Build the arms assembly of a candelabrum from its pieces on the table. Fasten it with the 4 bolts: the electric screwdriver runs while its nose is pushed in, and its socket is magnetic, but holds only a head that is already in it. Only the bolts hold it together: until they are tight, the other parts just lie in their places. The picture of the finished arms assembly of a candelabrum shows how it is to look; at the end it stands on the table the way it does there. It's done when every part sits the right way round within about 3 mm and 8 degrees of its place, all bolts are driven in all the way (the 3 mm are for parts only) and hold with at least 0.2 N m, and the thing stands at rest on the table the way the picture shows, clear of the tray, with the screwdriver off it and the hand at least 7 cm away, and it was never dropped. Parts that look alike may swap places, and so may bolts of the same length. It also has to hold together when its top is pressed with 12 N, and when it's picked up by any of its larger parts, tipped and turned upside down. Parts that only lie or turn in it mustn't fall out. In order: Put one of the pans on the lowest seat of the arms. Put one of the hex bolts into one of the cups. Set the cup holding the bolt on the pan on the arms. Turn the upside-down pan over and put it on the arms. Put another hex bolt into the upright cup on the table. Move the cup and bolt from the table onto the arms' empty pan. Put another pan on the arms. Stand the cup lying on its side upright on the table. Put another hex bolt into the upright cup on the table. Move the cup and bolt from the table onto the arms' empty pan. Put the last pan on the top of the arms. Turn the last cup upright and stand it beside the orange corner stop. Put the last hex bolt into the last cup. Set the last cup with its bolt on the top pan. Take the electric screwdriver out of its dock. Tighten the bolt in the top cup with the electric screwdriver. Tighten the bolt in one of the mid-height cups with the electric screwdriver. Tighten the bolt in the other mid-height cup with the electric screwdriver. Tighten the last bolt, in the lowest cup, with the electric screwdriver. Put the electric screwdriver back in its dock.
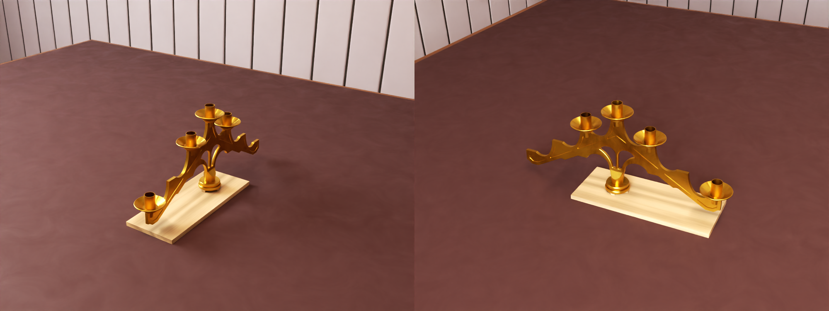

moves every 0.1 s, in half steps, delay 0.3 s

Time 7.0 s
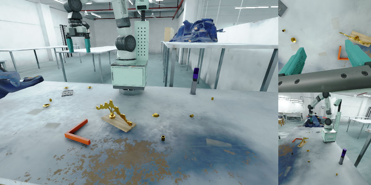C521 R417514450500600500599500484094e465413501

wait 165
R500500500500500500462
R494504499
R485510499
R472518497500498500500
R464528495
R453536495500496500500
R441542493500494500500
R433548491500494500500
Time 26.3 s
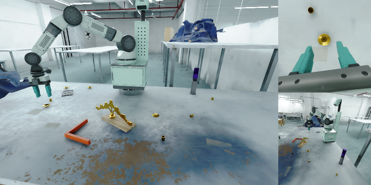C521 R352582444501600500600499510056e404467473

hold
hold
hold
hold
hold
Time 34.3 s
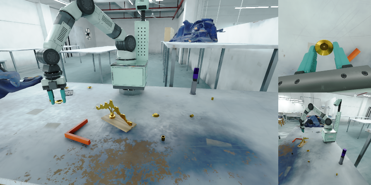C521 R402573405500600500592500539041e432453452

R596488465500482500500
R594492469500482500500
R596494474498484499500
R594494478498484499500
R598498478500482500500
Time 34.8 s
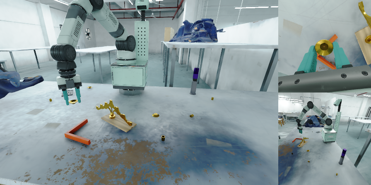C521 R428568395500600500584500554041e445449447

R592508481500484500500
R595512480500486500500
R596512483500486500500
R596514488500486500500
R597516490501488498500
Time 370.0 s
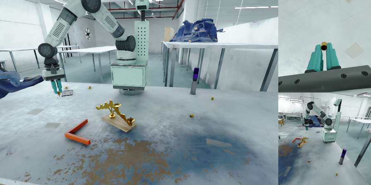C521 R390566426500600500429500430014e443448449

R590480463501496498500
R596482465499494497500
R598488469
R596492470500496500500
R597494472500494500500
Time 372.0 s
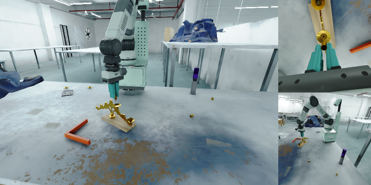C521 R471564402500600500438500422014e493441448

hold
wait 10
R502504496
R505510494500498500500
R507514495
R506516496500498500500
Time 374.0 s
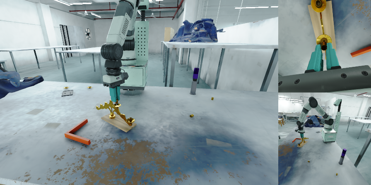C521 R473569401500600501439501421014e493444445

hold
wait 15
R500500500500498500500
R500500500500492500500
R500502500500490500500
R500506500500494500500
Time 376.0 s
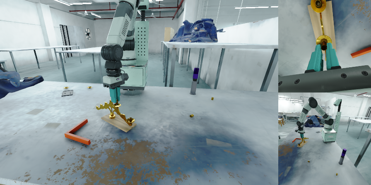C521 R473569401500600500439500421014e493445445

R500510500
R500512500
R500510500
R500506500
R500504500
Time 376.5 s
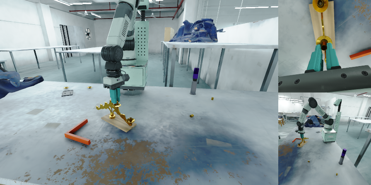C521 R473571401500600500444500417014e492446444

hold
R498502499
R498502499
R500502500
R502502501
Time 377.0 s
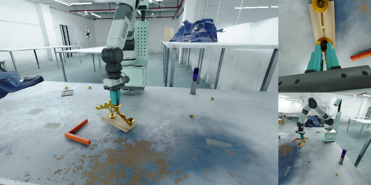C521 R473572401500600500443500418014e492446443

R500502500
R500502500
R500502500
R500502500
R500504500
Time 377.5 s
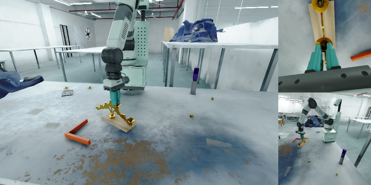C521 R473573401500600500443500418014e492447443

R500500500
hold
hold
hold
hold
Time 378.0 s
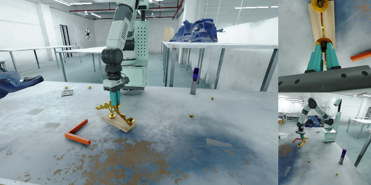C521 R473573401500600500443500418014e492447443

hold
hold
hold
hold
hold
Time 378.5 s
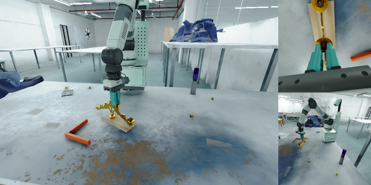C521 R473573401500600500443500418014e492447443

hold
hold
hold
hold
hold
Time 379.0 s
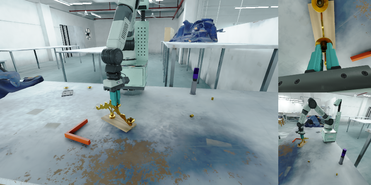C521 R473573401500600500443500418014e492447443

hold
hold
R500500500500500500510
hold
hold
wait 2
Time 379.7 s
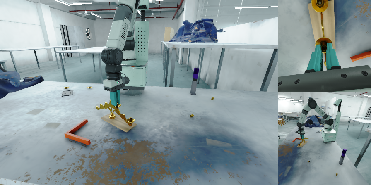C521 R473573401500600500443500418014e492447443

hold
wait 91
R500494500
R500482500
R496470503500500500523
R491462509498500499500
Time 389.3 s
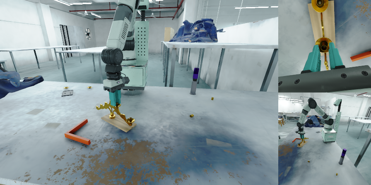C521 R473573401500600500443500418024e492447443

R482464522497502496500
R464472540496502494500
R449480553496502494500
R438482565496502491500
R435486572492502489500
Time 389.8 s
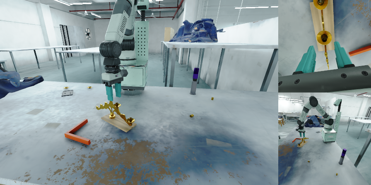C521 R469564405502600499443500418047e488438450

R435488575492504489500
R433490576493504487500
R431492571491504487500
R431494571489504486500
R430496572489504486500
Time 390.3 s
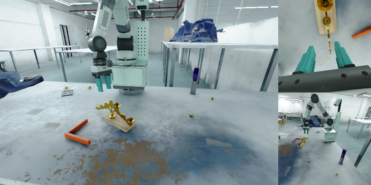C521 R453560424511599492441500420047e465429461

R432496573489504486500
R433494571489506486500
R433494571488506485500
R435500568488504485500
R435504568488504485500
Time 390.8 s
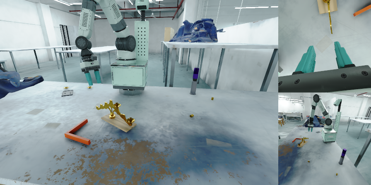C521 R433558443524595481437500422047e442427477

R435506571488506485500
R440508575488506485500
R445514578488504485500
R446516580488506485500
R448516581487506487500
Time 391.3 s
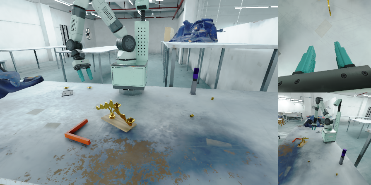C521 R416559463536588468433500426047e424433489

R451516585485504486500
R453516584487504487500
R459520582487506487500
R466526581487506487500
R470530586488504487500
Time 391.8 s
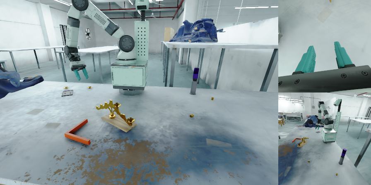C521 R401563485546577455430499429047e407445504

R472534591488504487500
R474538592487504489500
R479542590489504490500
R483542588491504491500
R485536575492504494500
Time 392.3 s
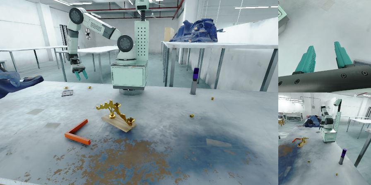C521 R392570509552564444427500432047e395464522

R486530567492502494500
R490528560494502495500
R491526549497502496500
R495524536496502498500
R498522521498500499500
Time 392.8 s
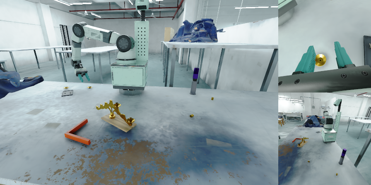C521 R388580531555555437425499434047e391483538

R498516508
R497510501500500500500
R500510500
hold
R500502500
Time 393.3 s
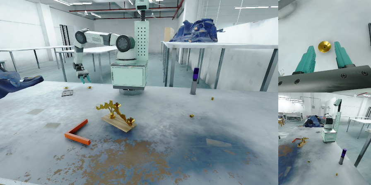C521 R386586538555553435424499435047e391491542

hold
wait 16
R500500500502502501509
R501498498504504502500
R502496496504506504500
R504496497508510506500
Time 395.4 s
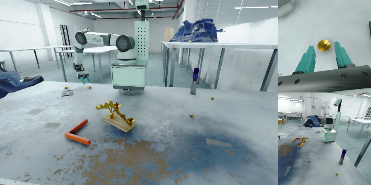C521 R387587538555553435424499435047e391491543

R503494499512514508500
R502494496513518509500
R503494495517520511500
R503490495519522512500
R504490496521524513500
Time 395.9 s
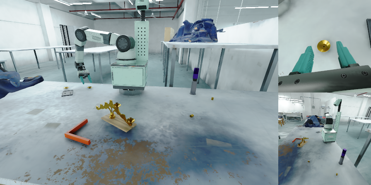C521 R387586537546561435418500443056e393482542

R504492496523526512500
R504492496524526510500
R504492497525526508500
R504494497524526505500
R504494496524526505500
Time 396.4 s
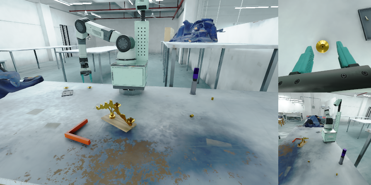C521 R388584536523577440407499463056e397466537

R504492496526526506500
R505492498527526505500
R506492496526526502500
R506492496524528501500
R506494496525526499500
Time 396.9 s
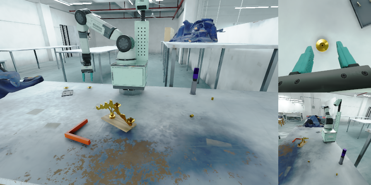C521 R389582535505590457401500487056e402453530

R506494496525526499500
R507494495523524498500
R507494495524524496500
R505498494522522496500
R503502495518518496500
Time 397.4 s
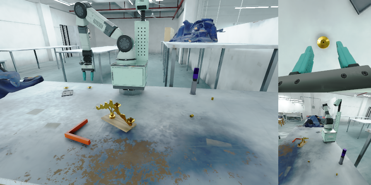C521 R391580534497598479401500513056e406446519

R501506498513516496500
R501508498511512496500
R500508500510508498500
R500510500505504498500
R500512500
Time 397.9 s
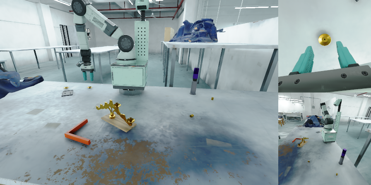C521 R392580533499600497405500531056e406446508

R498510499
R499506497
R501502498
hold
hold
